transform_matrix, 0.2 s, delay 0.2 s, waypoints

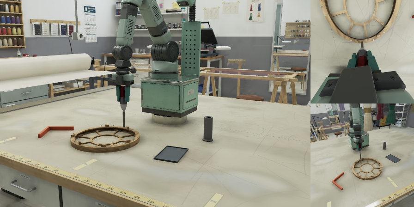R 299 -87 164, 1 0 -100, 21 -98 0, 32. Camera 1460 827 465, -83 -52 -22, -53 85 0
matrix: 0.978 0.207 0.005 0.299 0.207 -0.978 0.001 -0.087 0.005 0.001 -1.000 0.164; gripper: 0.032

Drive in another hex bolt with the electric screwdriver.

matrix: 0.978 0.206 0.003 0.298 0.206 -0.978 -0.001 -0.085 0.002 0.001 -1.000 0.160; gripper: 0.000
